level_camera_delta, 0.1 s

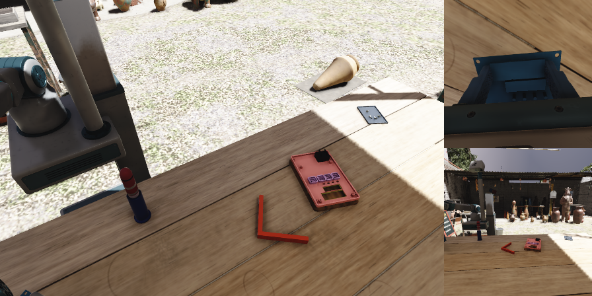R -313 574 98, -6 100 2, -39 0 -92, 68. Base. Camera 688, -1 69 72, 100 2 0

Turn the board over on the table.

R500500500500500500490 B497500500
